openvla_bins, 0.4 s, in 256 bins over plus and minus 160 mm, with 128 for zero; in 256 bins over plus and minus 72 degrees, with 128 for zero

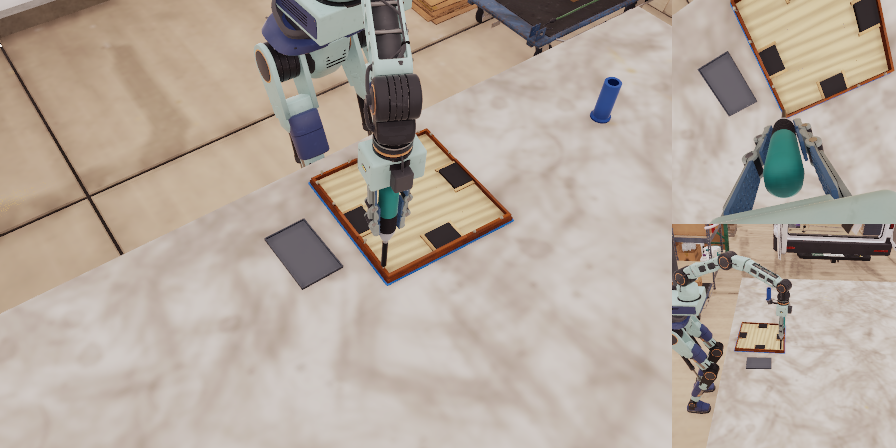R 91 -7 1204, 1 63 78, 93 -29 22, 35. Base. Camera 1099, -1 -63 -78

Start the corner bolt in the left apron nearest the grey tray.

128 132 132 128 128 128 0 128 128 128
